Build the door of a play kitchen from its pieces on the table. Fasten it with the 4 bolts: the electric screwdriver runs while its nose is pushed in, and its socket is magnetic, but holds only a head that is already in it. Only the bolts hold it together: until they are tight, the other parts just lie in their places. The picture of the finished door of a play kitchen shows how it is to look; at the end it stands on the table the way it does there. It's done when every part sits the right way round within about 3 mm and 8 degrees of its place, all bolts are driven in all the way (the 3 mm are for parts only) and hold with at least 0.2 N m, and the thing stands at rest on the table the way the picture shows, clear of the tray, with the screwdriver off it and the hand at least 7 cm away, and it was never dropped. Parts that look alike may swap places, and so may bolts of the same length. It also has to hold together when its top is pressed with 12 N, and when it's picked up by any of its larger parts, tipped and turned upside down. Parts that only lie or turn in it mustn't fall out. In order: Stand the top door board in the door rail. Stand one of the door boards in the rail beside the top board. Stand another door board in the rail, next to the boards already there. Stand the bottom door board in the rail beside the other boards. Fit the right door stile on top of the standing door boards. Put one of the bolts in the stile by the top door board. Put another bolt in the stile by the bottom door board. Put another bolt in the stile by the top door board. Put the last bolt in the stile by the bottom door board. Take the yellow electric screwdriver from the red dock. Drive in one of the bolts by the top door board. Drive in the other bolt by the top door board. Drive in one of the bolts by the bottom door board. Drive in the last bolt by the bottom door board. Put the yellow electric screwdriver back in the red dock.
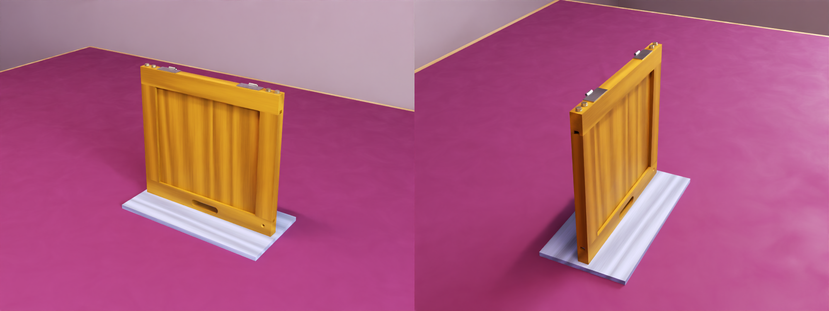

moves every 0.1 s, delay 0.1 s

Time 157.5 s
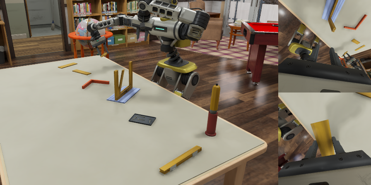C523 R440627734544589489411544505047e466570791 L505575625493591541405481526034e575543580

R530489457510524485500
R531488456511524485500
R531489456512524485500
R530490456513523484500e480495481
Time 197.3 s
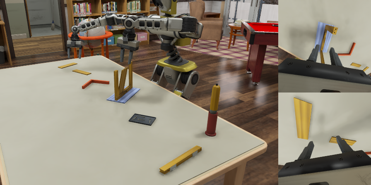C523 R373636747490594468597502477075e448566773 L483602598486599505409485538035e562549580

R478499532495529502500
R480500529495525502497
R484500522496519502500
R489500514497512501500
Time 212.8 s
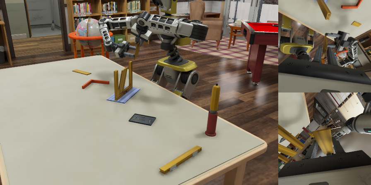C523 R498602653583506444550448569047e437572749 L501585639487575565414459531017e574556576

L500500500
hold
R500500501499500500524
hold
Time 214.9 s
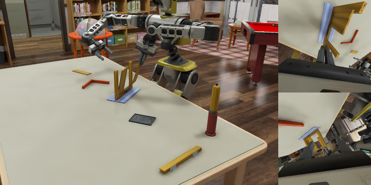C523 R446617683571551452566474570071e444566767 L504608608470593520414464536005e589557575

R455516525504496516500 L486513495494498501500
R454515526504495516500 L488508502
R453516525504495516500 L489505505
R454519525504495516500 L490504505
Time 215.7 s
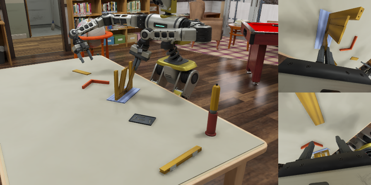C523 R408631706546583468562496578071e441565761 L495615608469594513413466536005e580559575

R467512518504496511500
R476508512503497508500
R486505506502498505500
hold
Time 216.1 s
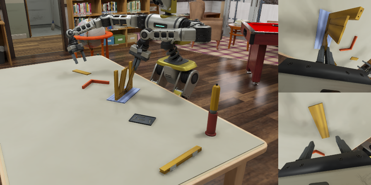C523 R395636713535590475558500582071e439566756 L495615608469594513413466536005e579559575

R499501501
hold
hold
hold
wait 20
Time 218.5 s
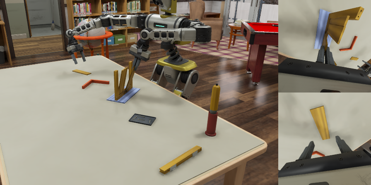C523 R395636713534591476558500582071e439566756 L495615608469594513413466536005e579559575

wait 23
L498501500
L495502501
L493503502
L492503503
L493503502
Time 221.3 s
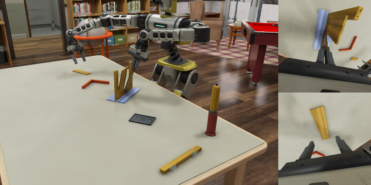C523 R395636713534591476558500582071e439566756 L493615608469594513413467536005e576559575

L493505501
L495507501
L497509501
R499501499 L498509500
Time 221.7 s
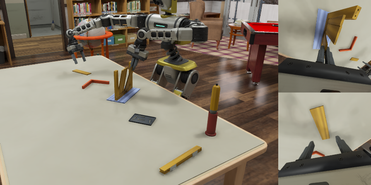C523 R395636713534591475558501582071e439566756 L492615608470595512413468537005e575559575

L498509499
L498510500
L498510500
L497510501
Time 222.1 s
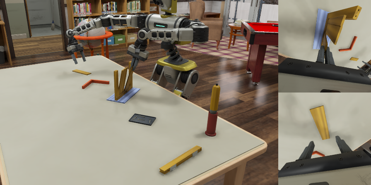C523 R395636713534591475558501582071e439566756 L492615608469594512413467537005e576559575

L495510502500500499500
L492509504498500496500
L488508506497500493500
L486507506496500492500
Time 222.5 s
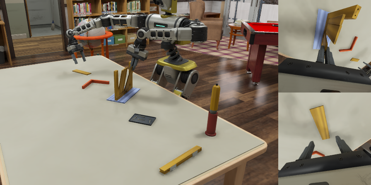C523 R395636713534591475558501582071e439566756 L491615609472595510412470537005e573558576

L486508505496500493500
L488508503497500495500
L492509500
L495510497
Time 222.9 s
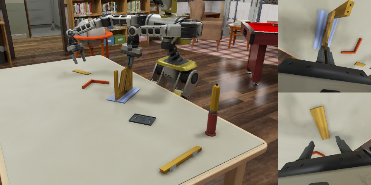C523 R395636713534591475558501582071e439566756 L486614611485599505409485538005e560555579

L497510496500500502500
hold
L496511497
hold
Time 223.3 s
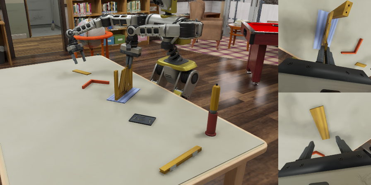C523 R395636713534591475558501582071e439566756 L486614610485599505409485538005e560555579

hold
hold
hold
hold
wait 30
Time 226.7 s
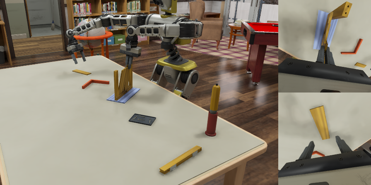C523 R395636713534591475558501582071e439566756 L486614610485599505409484538005e560555579

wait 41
L498509498
L498507498
L500505498501500502500
L501504498501500503500
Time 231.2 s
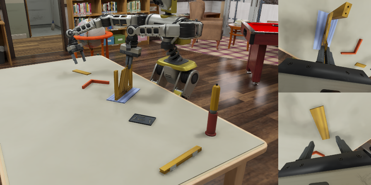C523 R395636713534591475558501582071e439566756 L486614610485599505409484538005e561555579

L503503498502500505500
L506503498502500506500
L508502497502500506500
L509501497503500506500
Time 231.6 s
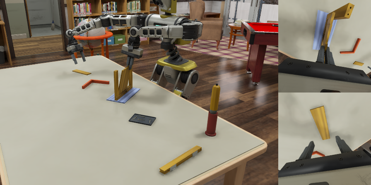C523 R395636713534591476558500582071e439566756 L488615609478597507410477538005e567557577

L510501497503500505500
L510500498502500505500
L509500499502500505500
L508501499502500505500
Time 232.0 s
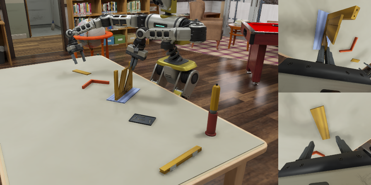C523 R395636713534591475558500582071e439566756 L492615608470595511413468537005e576559575

L506501499502500504500
L504500499
hold
hold
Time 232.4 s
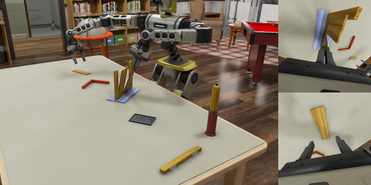C523 R395636713534591475558500582071e439566756 L494615608465593513414463536005e580560575

hold
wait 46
L498501501
L495502502
L493503502499500499500
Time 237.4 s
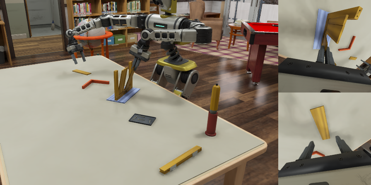C523 R395636713534591476558500582071e439566756 L493615608466593513414463536005e579560575

L493504502
L495503502
L497503501
L498505500500500500500
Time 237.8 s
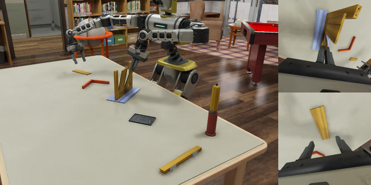C523 R395636713534591475558500582071e439566756 L492616609467594511414465536005e576560575

L500506500
L501506499
L502506499
L501506499
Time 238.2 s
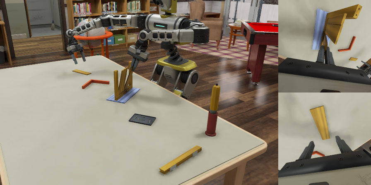C523 R395636713534591475558500582071e439566756 L492616609466593512414464536005e577560575

L500506499
L498506500499500498500
L496506501498500496500
L492505502497500493500e477492504
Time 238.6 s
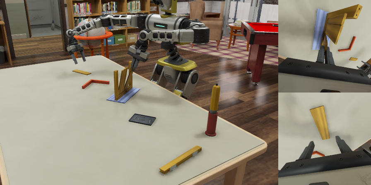C523 R395636713534591475558501582071e439566756 L491616609468594511413466537005e575560575

L488504504495500490500
L487504504495499490500
L489505503495499491500
L493506500497500495500
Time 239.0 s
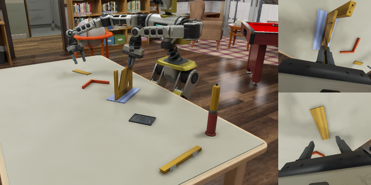C523 R395636713534591475558501582071e439566756 L487615611480598506410479538005e565556577

L496507498498500498500
L497507497
L498507496
L498508496
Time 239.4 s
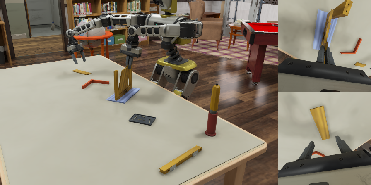C523 R395636713534591475558501582071e439566756 L486614611483599504409483539005e561555579

hold
L499509497
hold
hold
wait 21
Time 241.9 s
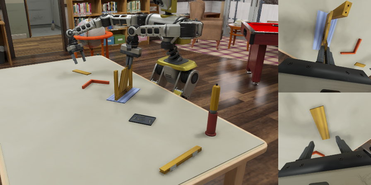C523 R395636713534591475558501582071e439566756 L486614610483598504409483539005e561555579

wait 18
L499507498
L500505498
L501503498
L503502497500500501500
L505501497501499503500
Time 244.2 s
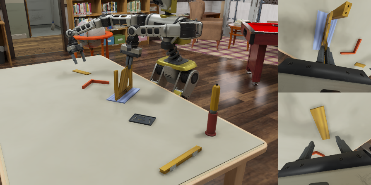C523 R395636713534591475558500582071e439566756 L486614610482598504409482538005e562555578

L507501497502499504500
L509500497502500505500
L510501497502500505500
L510501498502500504500
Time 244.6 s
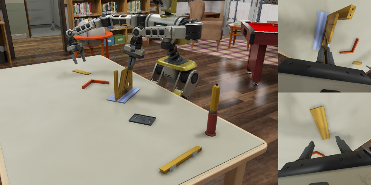C523 R395636713534591475558500582071e439566756 L489615609476597506411475537005e568556577

L508501498503500505500
L508501498503500505500
L508500498502500504500
L506500498501500503500
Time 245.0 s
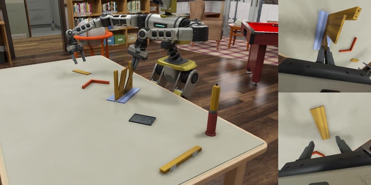C523 R395636713534591475558500582071e439566756 L493615608468594510413467536005e577558575

L504501499501500502500
hold
hold
hold
